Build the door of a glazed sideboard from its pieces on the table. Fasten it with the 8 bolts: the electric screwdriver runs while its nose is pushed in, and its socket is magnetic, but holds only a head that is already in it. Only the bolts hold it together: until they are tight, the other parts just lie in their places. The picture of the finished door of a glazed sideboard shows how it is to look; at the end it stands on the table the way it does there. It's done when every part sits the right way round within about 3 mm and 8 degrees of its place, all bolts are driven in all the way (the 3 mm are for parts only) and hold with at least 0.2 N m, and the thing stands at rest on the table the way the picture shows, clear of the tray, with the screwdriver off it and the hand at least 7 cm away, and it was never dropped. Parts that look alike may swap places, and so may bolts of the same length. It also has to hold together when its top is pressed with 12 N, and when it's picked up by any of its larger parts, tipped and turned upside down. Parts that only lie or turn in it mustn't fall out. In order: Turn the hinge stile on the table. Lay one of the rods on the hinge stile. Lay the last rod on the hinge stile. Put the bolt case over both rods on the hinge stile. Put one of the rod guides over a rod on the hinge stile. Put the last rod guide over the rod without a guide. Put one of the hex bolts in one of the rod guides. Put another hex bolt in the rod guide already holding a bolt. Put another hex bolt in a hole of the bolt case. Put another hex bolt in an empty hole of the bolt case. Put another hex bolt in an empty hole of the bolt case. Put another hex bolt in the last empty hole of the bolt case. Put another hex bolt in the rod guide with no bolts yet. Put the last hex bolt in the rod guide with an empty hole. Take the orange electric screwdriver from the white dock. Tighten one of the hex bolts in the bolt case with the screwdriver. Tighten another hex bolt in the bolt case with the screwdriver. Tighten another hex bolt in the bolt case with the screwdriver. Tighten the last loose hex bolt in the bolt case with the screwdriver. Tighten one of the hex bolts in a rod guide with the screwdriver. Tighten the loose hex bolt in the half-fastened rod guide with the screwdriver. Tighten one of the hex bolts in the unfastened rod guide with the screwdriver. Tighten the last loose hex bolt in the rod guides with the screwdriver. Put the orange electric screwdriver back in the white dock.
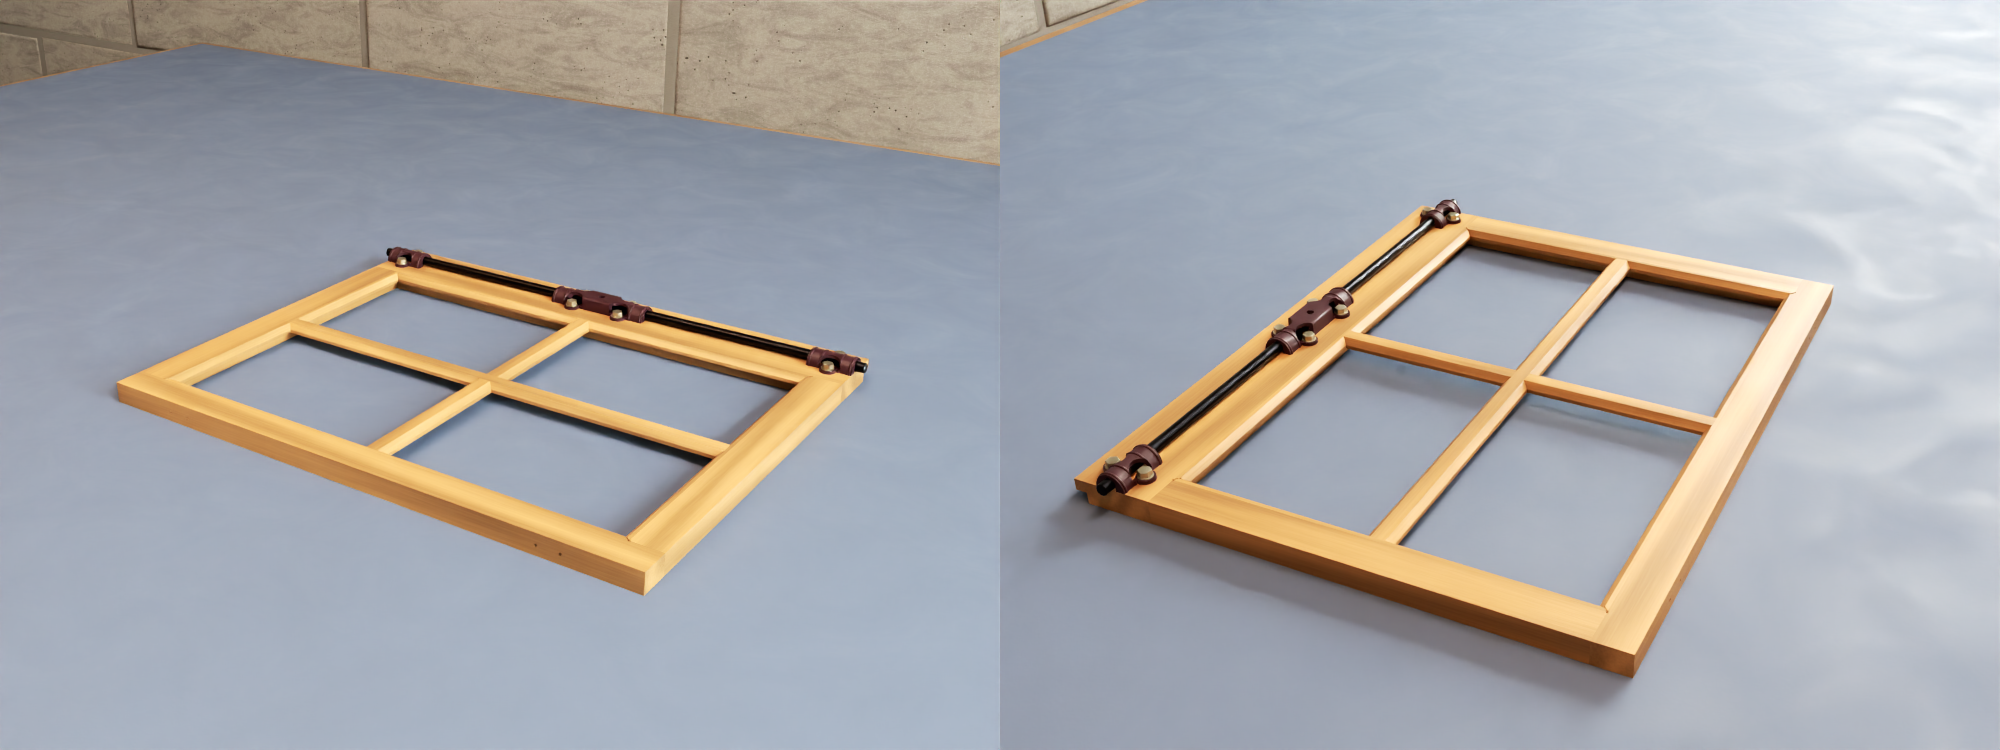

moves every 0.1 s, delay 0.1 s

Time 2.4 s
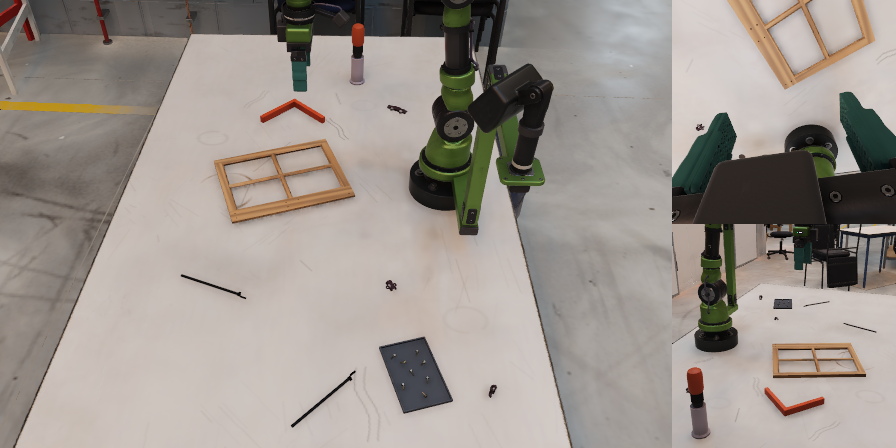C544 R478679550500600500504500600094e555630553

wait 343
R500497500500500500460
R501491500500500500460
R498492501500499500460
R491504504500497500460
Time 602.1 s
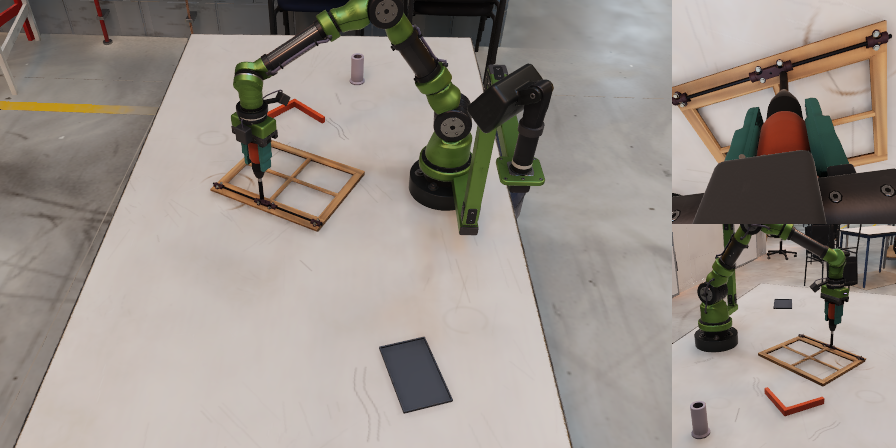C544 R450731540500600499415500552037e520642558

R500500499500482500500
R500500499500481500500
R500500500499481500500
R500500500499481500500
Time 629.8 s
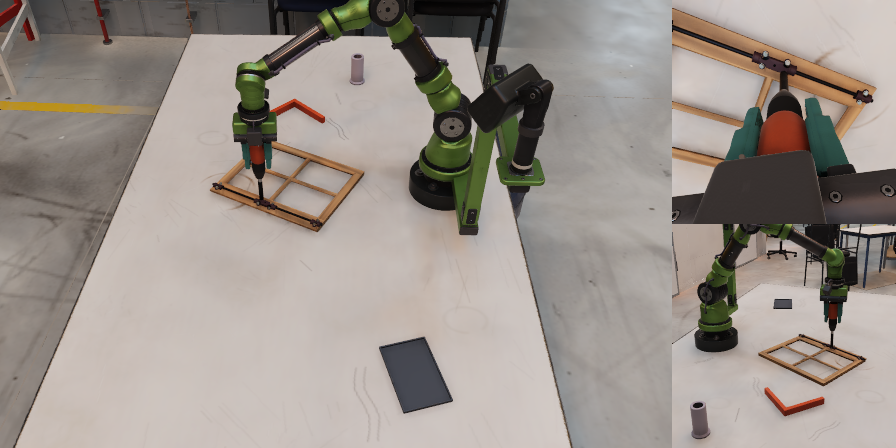C544 R450731540499600500400499495037e520642558

hold
hold
hold
hold
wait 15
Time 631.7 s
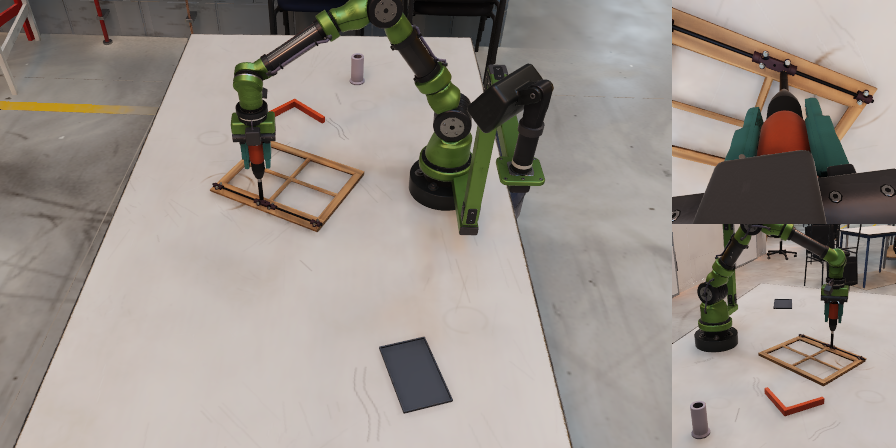C544 R450731540500600500400500495037e520643558

hold
hold
hold
hold
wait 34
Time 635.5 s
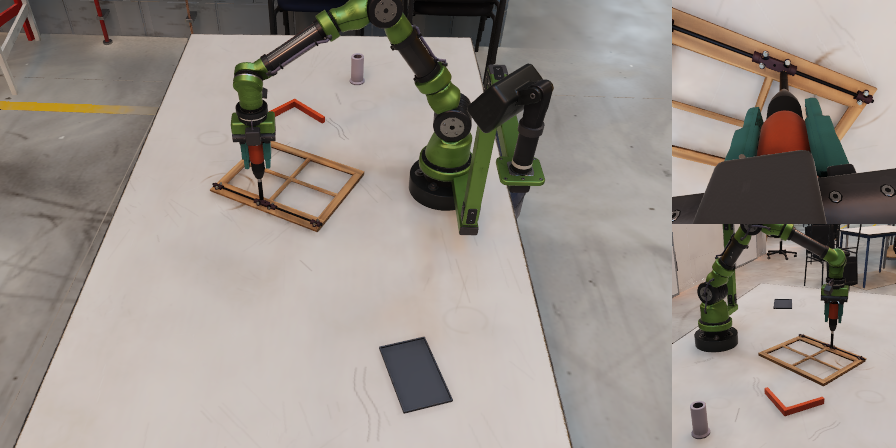C544 R450731540500600500400500495037e520643558

hold
hold
hold
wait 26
R500500500500495500500
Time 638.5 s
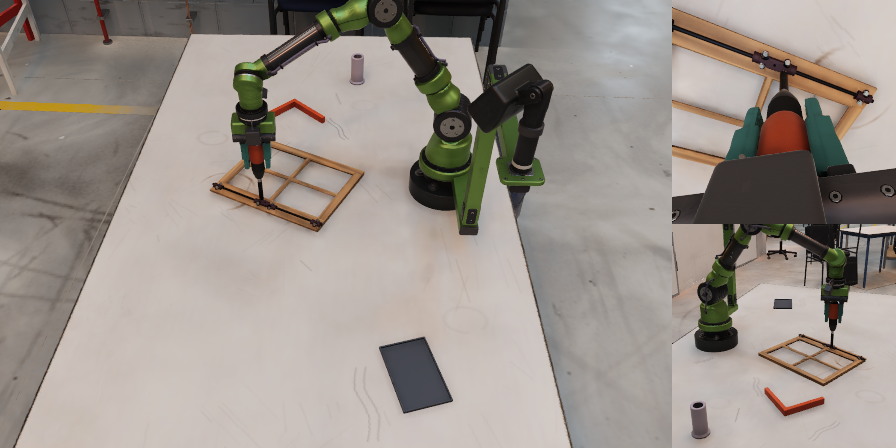C544 R450731540500600500400500495037e520643558

R500500500500488500500
R500500500500484500500
R500500500500484500500
R500500500500489500500
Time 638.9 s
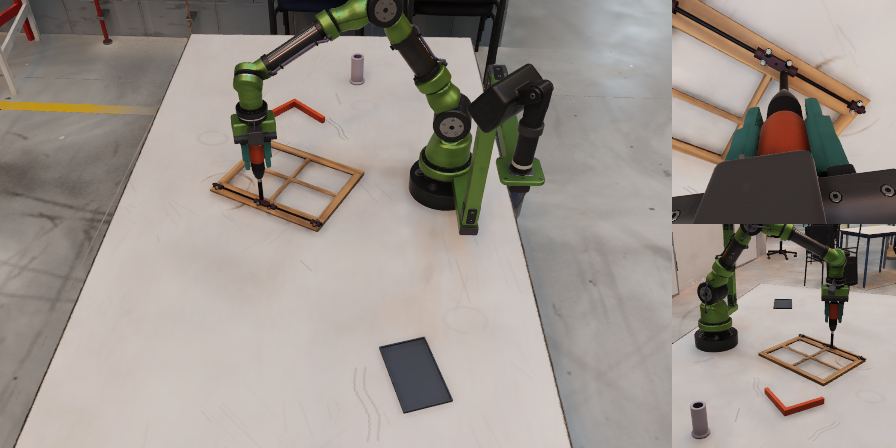C544 R450731540500600500403500475038e519643559

hold
hold
hold
hold
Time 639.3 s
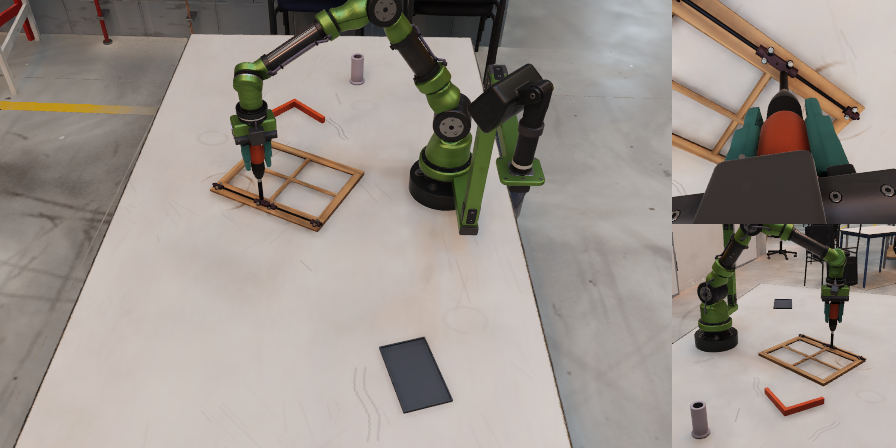C544 R450731540500600500404500471037e519643559

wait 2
R502501500
R503502501
R504503501500500500500
R505504501
R506504501
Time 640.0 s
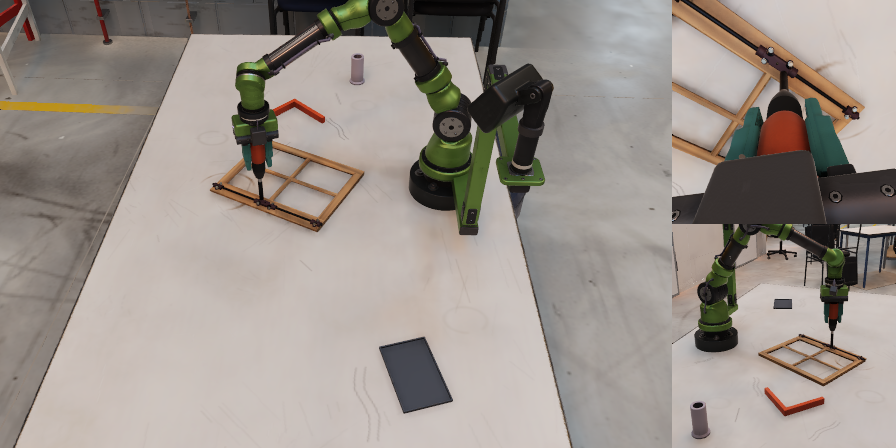C544 R451731540497600500404497471038e521642559

R507504502
R507505502
R507506502
R507507502
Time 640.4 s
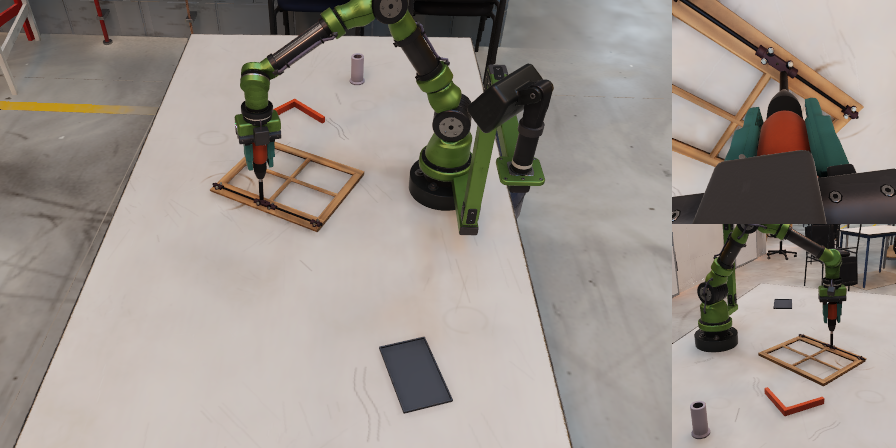C544 R451731540495600499404495471037e522641559

R506507502
R505508501
R505508501
R505508501
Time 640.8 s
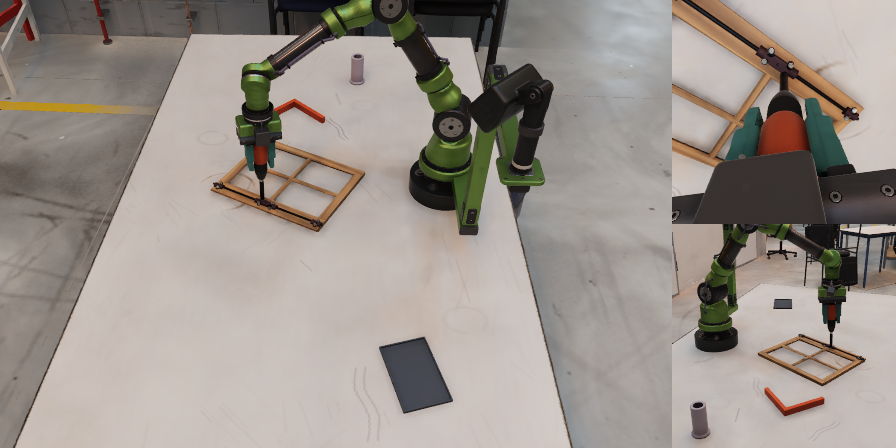C544 R452732540496600499404496471038e522641559

hold
hold
hold
hold
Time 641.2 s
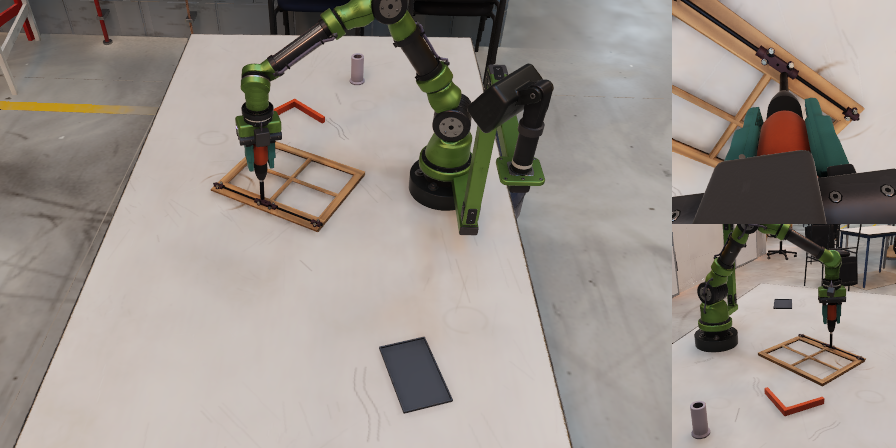C544 R452732540496600500404496471037e522641559

hold
hold
hold
Re496502496
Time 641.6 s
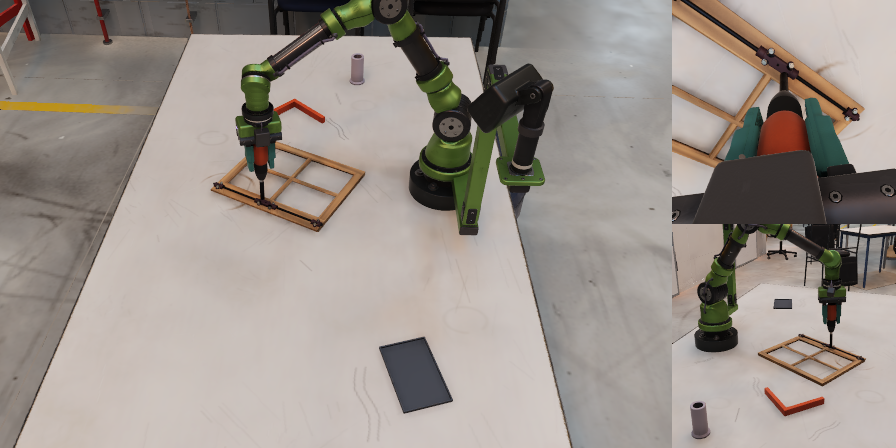C544 R452732540496600500404496471038e522641559

hold
hold
hold
hold
